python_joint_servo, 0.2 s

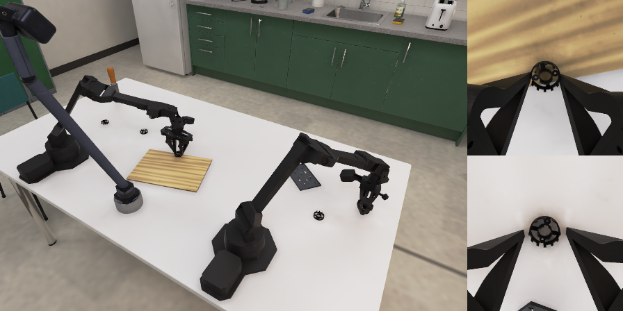R joints -39 33 83 1 64 -129, 436 -774 774, 0 1 -100, -100 0 0, 55. L joints 59 38 70 0 71 59, 328 23 792, 0 -2 -100, -1 100 -2, 37. Camera -491 -757 1633, 68 40 -62, 52 -86 0
right.servo_j([-0.683, 0.576, 1.442, 0.010, 1.125, -2.257])
right.gripper.move(0.055)
left.servo_j([1.029, 0.667, 1.214, 0.006, 1.246, 1.034])
left.gripper.move(0.037)

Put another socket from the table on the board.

right.servo_j([-0.683, 0.576, 1.443, 0.010, 1.124, -2.258])
right.gripper.move(0.046)
left.gripper.move(0.033)
